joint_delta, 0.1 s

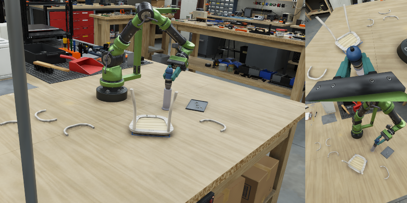R joints -9 32 48 110 -100 129 -69, 302 110 171, 14 -81 -57, -98 -17 0, 35. Camera 1208 -1032 596, -62 70 -36, 73 68 6

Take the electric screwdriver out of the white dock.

R493454486481505523436490
